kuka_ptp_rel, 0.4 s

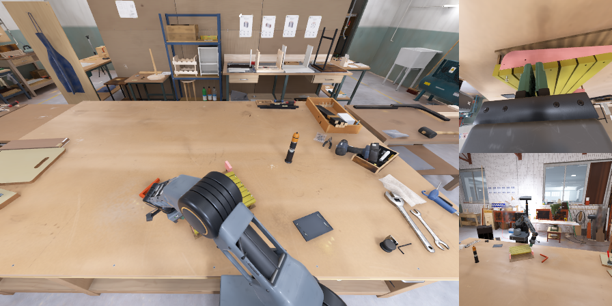R joints -54 47 86 -22 57 128, 403 368 840, 18 -30 -94, 87 50 0, 6. Torso joints 470. Base. Camera 25 167 1507, 76 1 -65, 1 -100 0

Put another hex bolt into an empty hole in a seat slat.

PTP_REL {A1 0.01, A2 0.54, A3 0.18, A4 -0.19, A5 -0.67, A6 0.32}
GRIP(0.2)
